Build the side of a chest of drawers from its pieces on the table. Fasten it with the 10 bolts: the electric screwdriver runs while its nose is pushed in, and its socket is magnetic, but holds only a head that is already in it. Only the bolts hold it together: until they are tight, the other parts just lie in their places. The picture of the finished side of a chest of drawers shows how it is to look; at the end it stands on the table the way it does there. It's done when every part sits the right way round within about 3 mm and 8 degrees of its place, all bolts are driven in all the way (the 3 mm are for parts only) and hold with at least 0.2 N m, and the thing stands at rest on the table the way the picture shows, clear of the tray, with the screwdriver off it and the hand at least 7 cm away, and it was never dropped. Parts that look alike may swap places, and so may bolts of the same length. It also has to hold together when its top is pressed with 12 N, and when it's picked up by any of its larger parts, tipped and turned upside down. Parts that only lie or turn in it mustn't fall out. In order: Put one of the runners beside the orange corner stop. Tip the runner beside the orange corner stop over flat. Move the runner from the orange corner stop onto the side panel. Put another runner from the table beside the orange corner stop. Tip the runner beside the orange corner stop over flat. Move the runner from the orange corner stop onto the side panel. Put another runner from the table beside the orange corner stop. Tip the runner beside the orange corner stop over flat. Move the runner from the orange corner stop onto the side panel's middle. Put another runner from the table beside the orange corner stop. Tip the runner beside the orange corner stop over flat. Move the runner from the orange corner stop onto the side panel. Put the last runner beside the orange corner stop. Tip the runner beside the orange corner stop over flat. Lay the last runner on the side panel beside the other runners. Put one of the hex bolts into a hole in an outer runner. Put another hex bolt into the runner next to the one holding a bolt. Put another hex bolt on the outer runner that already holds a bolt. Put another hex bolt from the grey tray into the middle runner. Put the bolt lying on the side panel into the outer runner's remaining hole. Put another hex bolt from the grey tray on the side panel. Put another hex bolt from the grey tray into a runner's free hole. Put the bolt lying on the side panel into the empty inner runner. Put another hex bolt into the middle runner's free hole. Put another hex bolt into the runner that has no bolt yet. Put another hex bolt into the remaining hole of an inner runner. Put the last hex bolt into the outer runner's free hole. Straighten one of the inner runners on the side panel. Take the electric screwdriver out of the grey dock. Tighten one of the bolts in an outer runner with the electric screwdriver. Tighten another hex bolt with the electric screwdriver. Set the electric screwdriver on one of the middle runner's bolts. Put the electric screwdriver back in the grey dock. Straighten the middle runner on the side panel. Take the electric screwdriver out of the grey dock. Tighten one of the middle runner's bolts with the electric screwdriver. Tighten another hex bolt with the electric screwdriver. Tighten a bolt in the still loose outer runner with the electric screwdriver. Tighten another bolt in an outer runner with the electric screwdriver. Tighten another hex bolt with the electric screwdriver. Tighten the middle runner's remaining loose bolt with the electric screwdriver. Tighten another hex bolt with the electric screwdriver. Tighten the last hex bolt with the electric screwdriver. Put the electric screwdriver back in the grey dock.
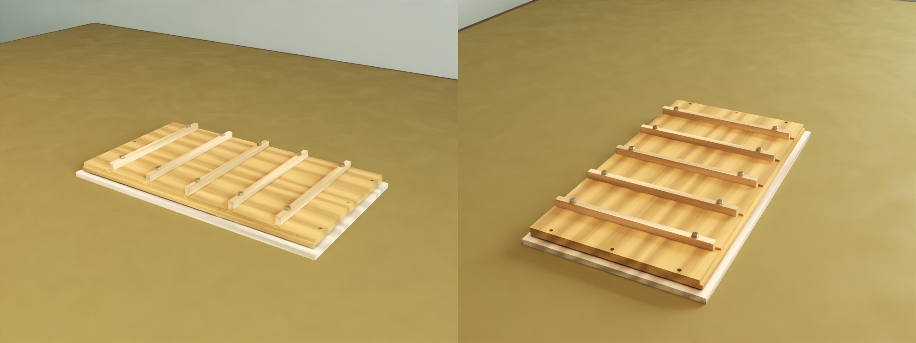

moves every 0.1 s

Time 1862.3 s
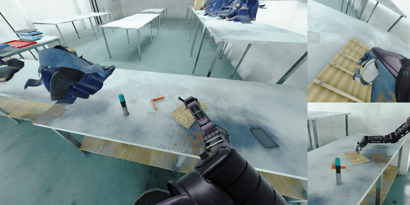C545 R567658391485597517576500565005t514527590i515552591m505537562r491534555l482533550e566609300 E466544

hold
hold
hold
hold
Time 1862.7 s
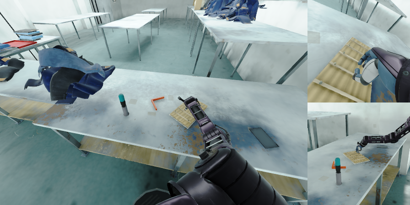C545 R567658391485597517576500565005t514527590i515552591m505537562r491534555l482533550e566609300 E466544

hold
hold
hold
hold
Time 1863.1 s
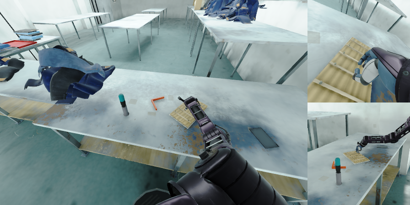C545 R567658391485597517576500565005t514527590i515552591m505537562r491534555l482533550e566609300 E466544

hold
hold
hold
hold
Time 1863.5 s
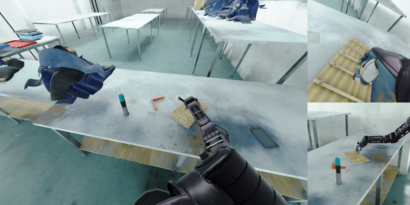C545 R567658391485597517576500565005t514527590i515552591m505537562r491534555l482533550e566609300 E466544

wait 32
R499498499
R499493499
R499488500
R499487500
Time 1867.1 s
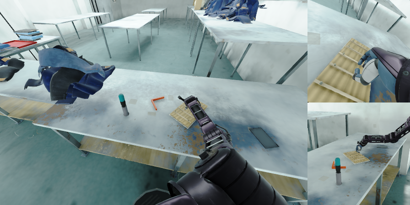C545 R567656391485597517576500565005t514527590i515552591m505537562r491534555l482533550e567608300 E466544

R499487500
R499487499
R499487499
R499491499
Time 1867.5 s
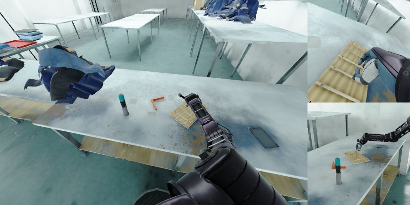C545 R567650391485597517576500565005t514527590i515552591m505537562r491534555l482533550e568607300 E466544

hold
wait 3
Ri500500501
Rt500496505i499505507m500500506r500499502
Rt500484512i499518513m499507523r500499516l501498507
